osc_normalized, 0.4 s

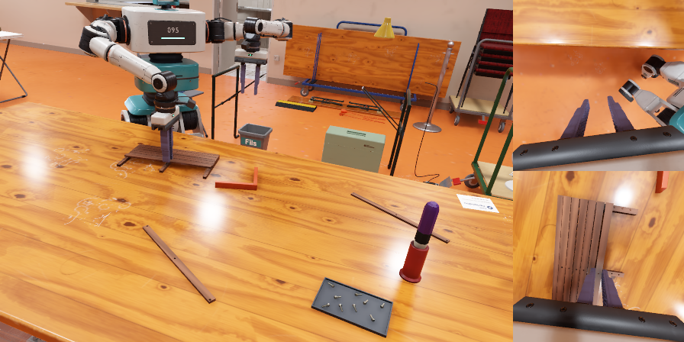R 589 -178 31, 0 0 -100, 77 -64 0, 15. L 374 251 178, 0 0 -100, -64 -77 0, 44. Base. Camera 1730 -525 570, -76 47 -44, 50 86 7

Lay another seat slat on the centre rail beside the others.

[-0.001, 0.000, -0.016, 0.000, 0.000, 0.000, 0.55, 0.000, 0.000, 0.000, 0.000, 0.000, 0.000, 0.31, 0.000, 0.000, 0.000]
